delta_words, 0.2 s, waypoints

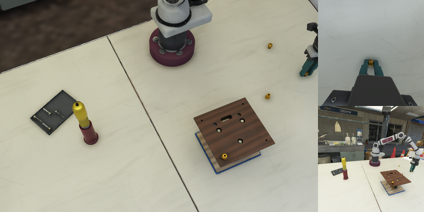R 527 986 696, 0 100 0, -98 0 -18, 17. Camera 1005, 0 87 49, 100 0 0

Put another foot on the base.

R right 0 close 7
